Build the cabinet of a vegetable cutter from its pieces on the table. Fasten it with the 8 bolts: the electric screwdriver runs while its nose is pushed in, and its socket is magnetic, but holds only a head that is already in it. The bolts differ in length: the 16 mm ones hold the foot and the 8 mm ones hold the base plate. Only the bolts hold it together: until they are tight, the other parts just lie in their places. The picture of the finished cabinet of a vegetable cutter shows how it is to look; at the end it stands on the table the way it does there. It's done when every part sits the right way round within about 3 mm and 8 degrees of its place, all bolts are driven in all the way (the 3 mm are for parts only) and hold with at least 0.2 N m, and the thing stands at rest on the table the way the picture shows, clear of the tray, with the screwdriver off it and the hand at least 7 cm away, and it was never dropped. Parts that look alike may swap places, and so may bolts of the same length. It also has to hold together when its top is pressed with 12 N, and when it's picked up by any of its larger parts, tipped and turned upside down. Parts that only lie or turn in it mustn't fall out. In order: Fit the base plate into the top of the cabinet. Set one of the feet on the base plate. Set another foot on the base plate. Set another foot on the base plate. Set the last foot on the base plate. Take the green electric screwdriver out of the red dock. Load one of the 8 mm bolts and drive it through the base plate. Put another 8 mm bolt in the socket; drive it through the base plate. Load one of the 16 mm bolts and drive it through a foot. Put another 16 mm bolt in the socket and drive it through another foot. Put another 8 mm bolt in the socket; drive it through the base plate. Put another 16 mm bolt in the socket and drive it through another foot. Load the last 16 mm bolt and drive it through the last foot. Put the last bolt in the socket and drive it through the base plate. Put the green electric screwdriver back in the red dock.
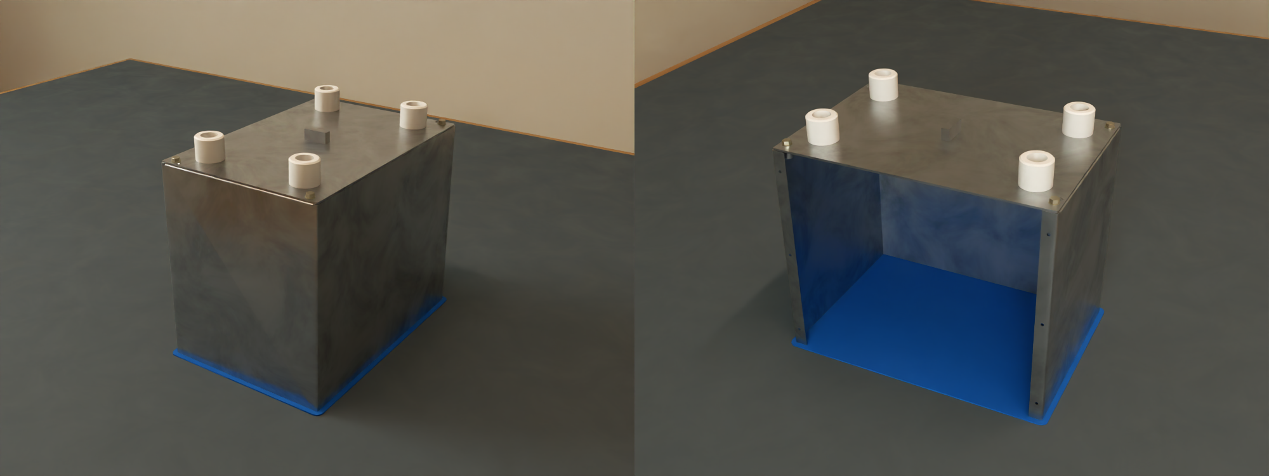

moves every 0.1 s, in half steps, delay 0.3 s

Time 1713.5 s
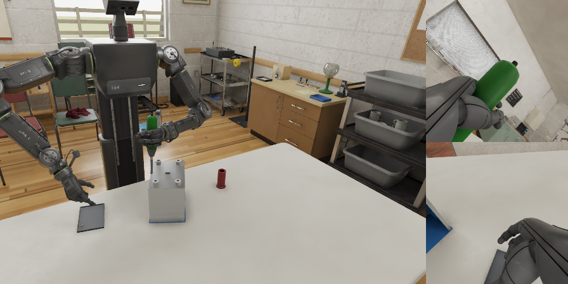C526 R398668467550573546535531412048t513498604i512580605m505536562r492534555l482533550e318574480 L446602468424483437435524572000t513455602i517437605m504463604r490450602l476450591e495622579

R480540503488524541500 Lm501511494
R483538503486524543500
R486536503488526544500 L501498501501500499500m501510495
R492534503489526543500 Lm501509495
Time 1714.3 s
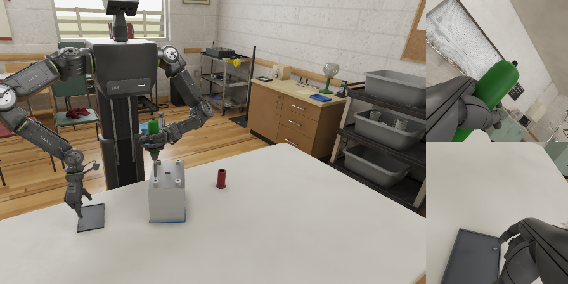C526 R390683465517596523491525404048t513498603i512580605m505536562r492534555l482533550e330581475 L448606466422489438438523575000t513455602i517437605m504463604r490450602l476450591e497620578

R501512504 Lm501509495
R500506503499502504500 Lm501509496
hold
R500500503 Lm501510494
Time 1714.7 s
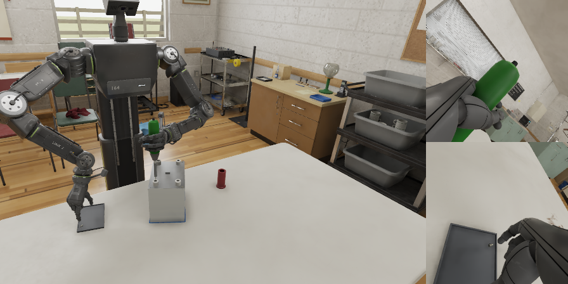C526 R389687465505598518479518404048t513498603i512580605m505536562r492534555l482533550e338585472 L448606466422489438438523575000t513455602i517437605m504464604r490450602l476450591e497620578

Lm501511494
hold
Lm501508496
Lm501507496
Lm501509495
Lm502513493
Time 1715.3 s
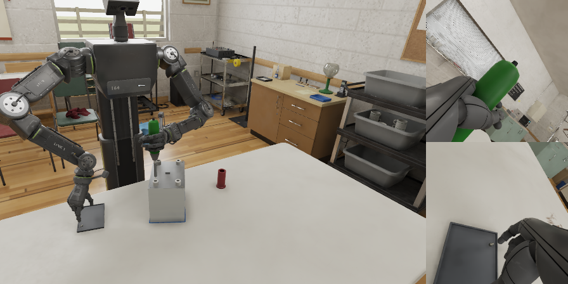C526 R389687465504598518478518404048t513498603i512580605m505536562r492534555l482533550e340586472 L448606466422489438438523575000t513455602i517437605m504463604r490450602l476450591e497620578

Lt501475486m502513493
Lm501510495
Li500506499m501506497
Lt500474485m501506498
hold
Lm502512493
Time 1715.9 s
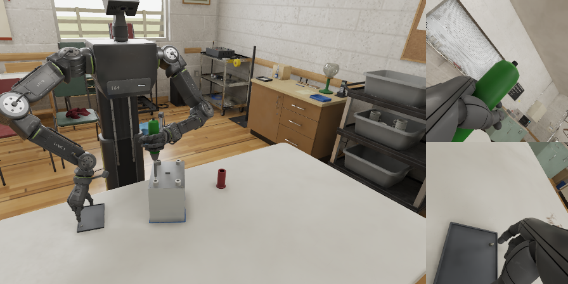C526 R389687465504598518478518404048t513498603i512580605m505536562r492534555l482533550e340586472 L448606466422489438438523575000t513455602i517437605m504464604r490450602l476450591e497620578

Lm503514491
Lm503513492
Lm502510495
Lm501508496
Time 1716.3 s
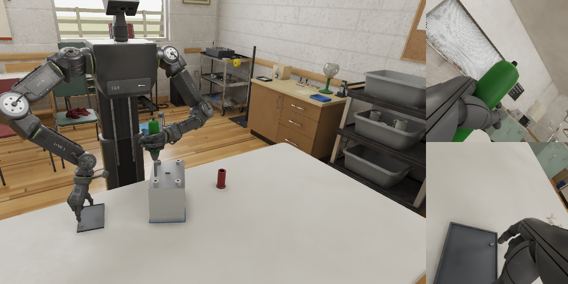C526 R389687465504598518478518404048t513498603i512580605m505536562r492534555l482533550e340586472 L448606466422489438438523575000t513454602i517438604m503463605r490450602l476450591e497620578

Lm501510495
Lm502511494
Lm501510495
Lm501509496
Lm501510494
Lm501511494
Lm502512493
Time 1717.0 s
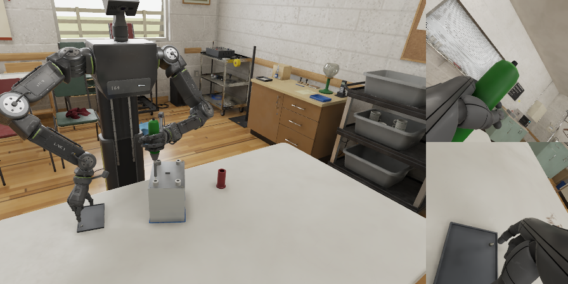C526 R389687465504598518478518404048t513498603i512580605m505536562r492534555l482533550e340586472 L448606466422489438438523575000t513454602i517438604m503463605r490450602l476450591e497620578

Lm501509496
hold
Lm502511494
Lm502512493
L499500504
L499502504
L499506504
L499510504
L500514503
L500514503
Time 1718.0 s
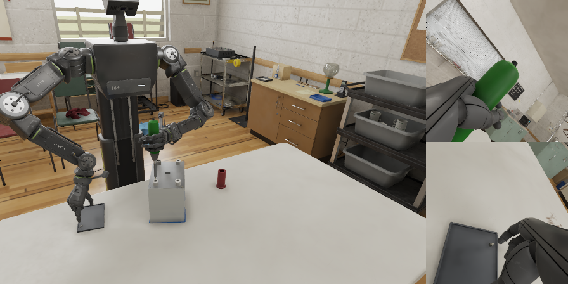C526 R389687465504598518478518404048t513498603i512580605m505536562r492534555l482533550e340586472 L448606466422489438438523575000t513454602i517438604m503463604r490450602l476450591e497621578

L501512504
L501508504
L501506504
hold
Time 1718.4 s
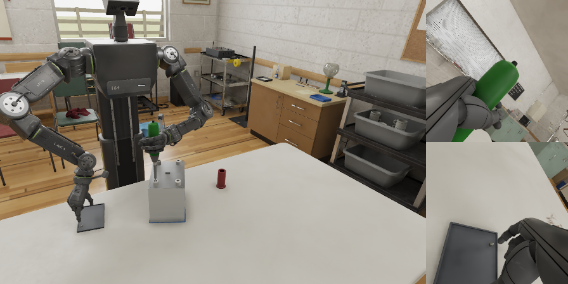C526 R389687465504598518478518404048t513498603i512580605m505536562r492534555l482533550e340586472 L448608466422489438438523574000t513454602i517438604m503463604r490450602l476450591e496621578

hold
hold
hold
hold
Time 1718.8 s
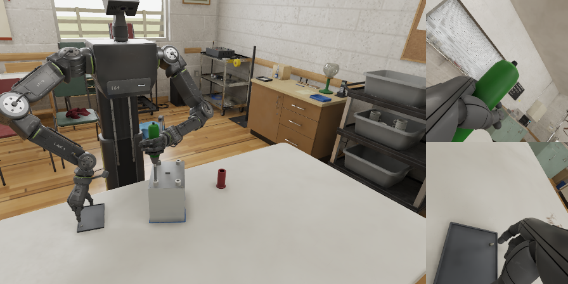C526 R389687465504598518478518404048t513498603i512580605m505536562r492534555l482533550e340586472 L448610466422489438438523575000t513454602i517438604m503463604r490450602l476450591e496621578

hold
hold
hold
Ll500501500
hold
hold
hold
Ll501500500
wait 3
Li501505500l501501499
hold
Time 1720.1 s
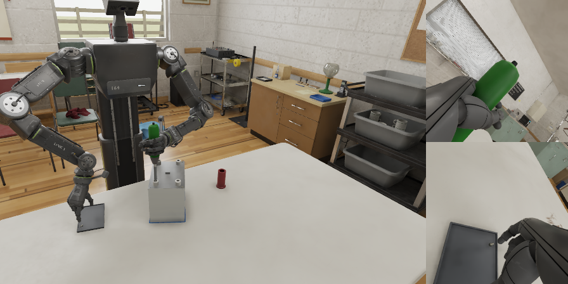C526 R389687465504598518478518404048t513498603i512580605m505536562r492534555l482533550e340586472 L448610466422489438438523575000t513454602i517438604m503463604r490450602l476450591e496621578

Lm502511494
hold
hold
hold
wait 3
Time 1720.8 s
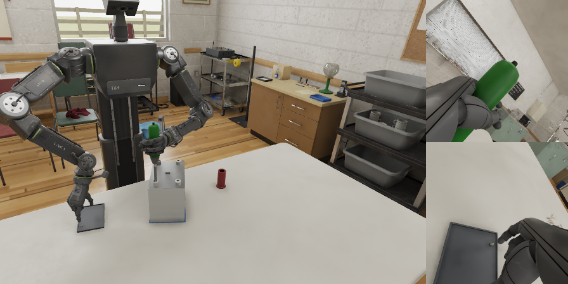C526 R389687465504598518478518404048t513498603i512580605m505536562r492534555l482533550e340586472 L448610466422489438438523575000t513454602i517437604m503463604r490450602l476451590e496621578

hold
L500498503
L500500503
L500504503
L500506503
L500508503
L500508503
L500510503
L501510504
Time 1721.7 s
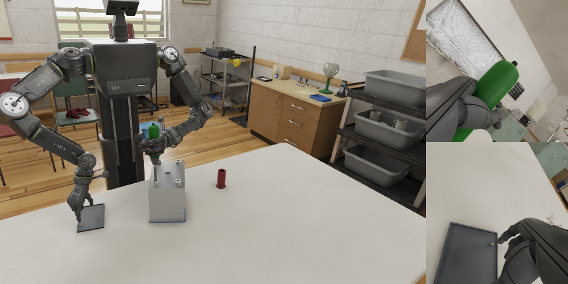C526 R389687465504598518478518404048t513498603i512580605m505536562r492534555l482533550e340586472 L448610466422489438438524574000t513454602i517437604m503463604r490450602l476451590e497621578

L501510504
hold
L501506501
Lm502512493
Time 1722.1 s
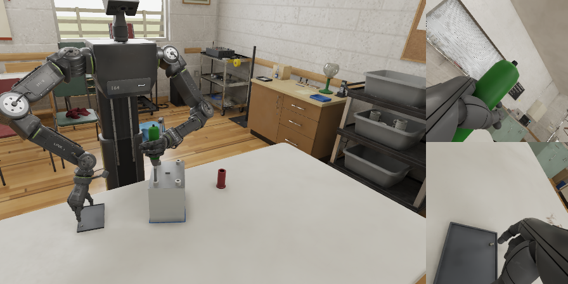C526 R389687465504598517478518404048t513498603i512580605m505536562r492534555l482533550e340586472 L448612466422489438438524575000t513454602i518437604m503463604r490450602l477450590e497620578

L500504503500500500500
L500504503
Lm501511495
Lm501510495
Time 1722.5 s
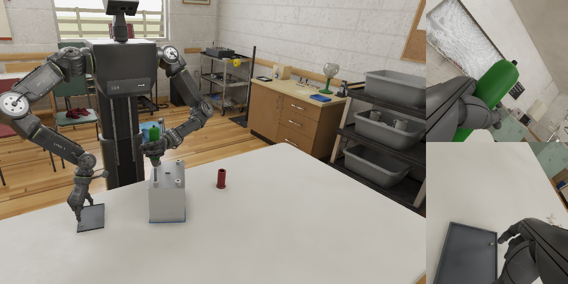C526 R389687465504598517478518404048t513498603i512580605m505536562r492534555l482533550e340586472 L448613466422490438438524575000t513454602i518437604m503463604r490450602l477450590e497620578

L501504504m501509495
Lt500475486m501508496
Lm501509496
L500504503i500506500m501512494
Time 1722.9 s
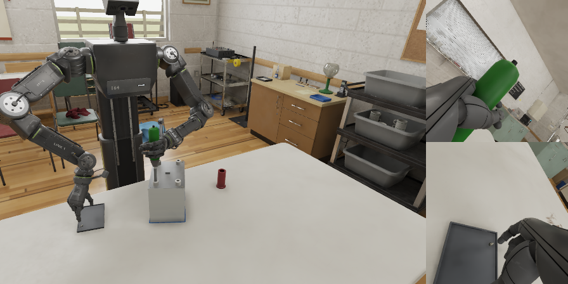C526 R389687465504598517478518404048t513498603i512580605m505536562r492534555l482533550e340586472 L448613466422490438438524575000t514454602i518437604m504463605r490450602l477450590e497620578

L500504503m502512493
Lt500474485m502510495
Lm501509495
L500504503
